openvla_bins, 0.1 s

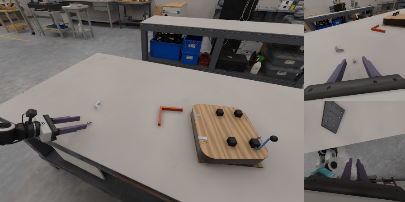R 660 307 180, -35 89 30, 71 46 -53, 18. L -357 108 670, 60 -2 80, 72 46 -53, 64. Base. Camera 563, 0 -76 -66

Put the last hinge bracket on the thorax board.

128 128 128 128 128 128 35 129 129 130 128 128 128 75 128 128 128
